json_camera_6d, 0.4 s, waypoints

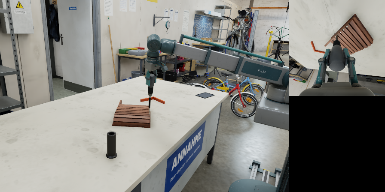R 38 -83 1187, -4 80 59, -72 39 -57, 36. Base. Camera 540, 4 -95 -31
{"arm": {"position": [0.038, -0.083, 1.187], "rotation": [0.689, 0.452, -0.566, -0.724, 0.386, -0.572], "gripper": 0.036}, "base": [0.000, 0.000, 0.000]}

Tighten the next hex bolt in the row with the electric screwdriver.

{"arm": {"position": [0.038, -0.080, 1.189], "rotation": [0.759, 0.388, -0.522, -0.649, 0.404, -0.644], "gripper": 0.027}, "base": [0.000, 0.000, 0.000]}
